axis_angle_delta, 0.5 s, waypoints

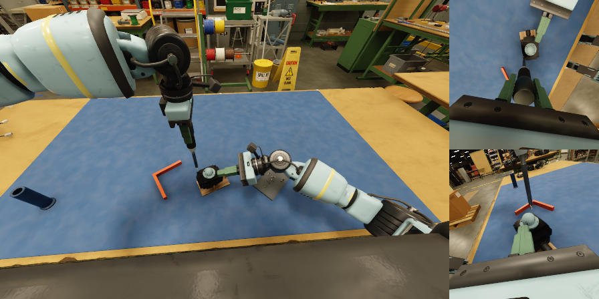R 461 -12 868, 4 95 -31, 100 -5 -1, 0. L 492 77 1043, 0 0 -100, -100 -1 0, 35. Base. Head -4 50. Camera 174 -5 1345, 64 -5 -77, -7 -100 0

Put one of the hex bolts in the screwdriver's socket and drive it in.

right position: 0.1 0.5 -0.8; rotation: 0.36 -0.93 0.02 0.2
left position: 0.0 0.1 -1.1; rotation: 0.39 -0.53 0.75 0.3; gripper: 0.0
base: 0.0 0.0 0.0
